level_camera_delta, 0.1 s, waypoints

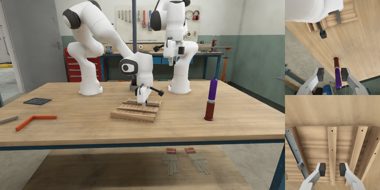R 12 360 883, 1 100 0, -25 0 -97, 28. L 157 131 876, 0 100 0, 47 0 89, 35. Camera 1186, 0 33 94, 100 0 0

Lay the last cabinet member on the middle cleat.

R496500499500501501496 L499501500500498500500
